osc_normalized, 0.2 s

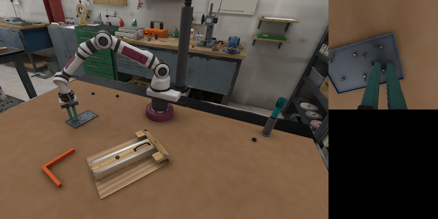R 280 -397 16, -2 -2 -100, 84 -54 0, 10. Camera 785 337 599, -78 -30 -55, -39 92 4

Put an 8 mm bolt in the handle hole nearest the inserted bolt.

[0.000, 0.000, -0.002, 0.000, 0.000, 0.000, 0.85]
